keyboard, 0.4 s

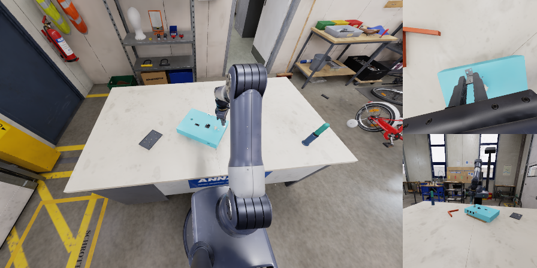R 146 665 575, 17 98 -7, -37 0 -93, 15. Base. Head -6 54. Camera 801, 0 81 59, 100 0 0

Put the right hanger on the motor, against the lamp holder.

> a27 f17 s4 e4 x5
